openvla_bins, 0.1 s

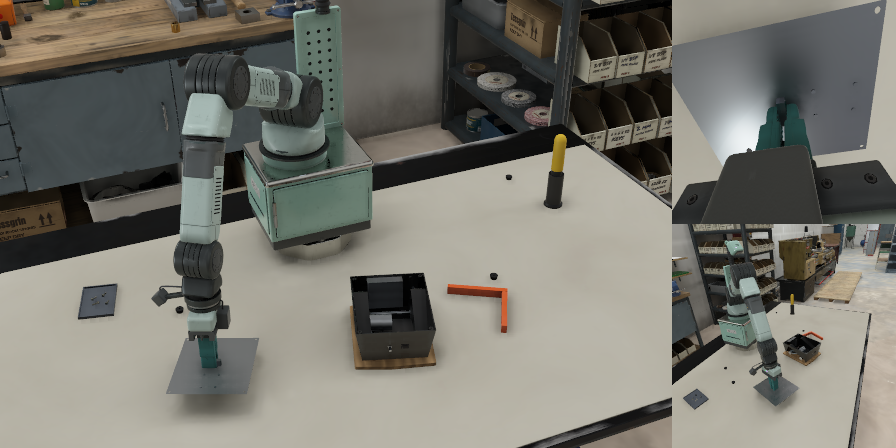R -246 264 1699, 3 90 44, -4 44 -90, 8. Camera 1198, -3 -84 -54

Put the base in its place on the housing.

138 116 125 128 127 127 0
